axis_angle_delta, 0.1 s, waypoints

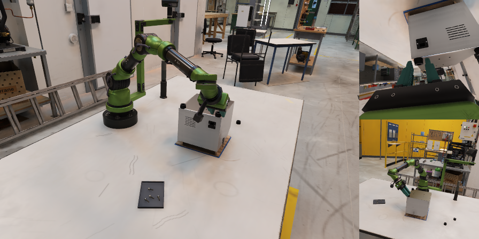R 511 -37 199, 0 71 -70, -100 0 0, 32. Camera 752 -830 563, -40 80 -45, 88 47 5

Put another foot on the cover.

position: 0.0 0.4 1.6; rotation: -0.20 -0.85 0.50 0.7
